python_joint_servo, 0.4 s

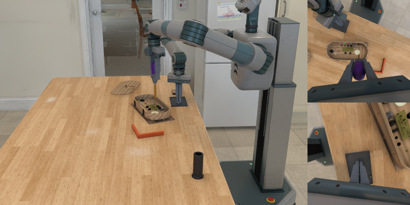R joints 95 27 -108 130 -96 76 29, 429 -89 780, -1 -1 -100, 96 -29 0, 2. L joints 118 29 -106 101 -65 83 -82, 576 113 995, -2 -3 -100, -50 86 -1, 34. Torso joints 588. Base. Camera 646 1947 1562, -3 -93 -36, -100 4 -1
right.servo_j([1.663, 0.479, -1.881, 2.264, -1.672, 1.331, 0.503])
right.gripper.move(0.002)
left.servo_j([2.055, 0.505, -1.844, 1.763, -1.134, 1.452, -1.439])
left.gripper.move(0.034)
torso.move(0.588)
base.move(0.000, 0.000, 0.000)

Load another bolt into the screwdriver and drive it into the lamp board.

right.servo_j([1.655, 0.708, -1.783, 2.302, -1.580, 1.185, 0.153])
right.gripper.move(0.003)
left.servo_j([2.068, 0.555, -1.765, 1.978, -1.139, 1.268, -1.217])
left.gripper.move(0.028)
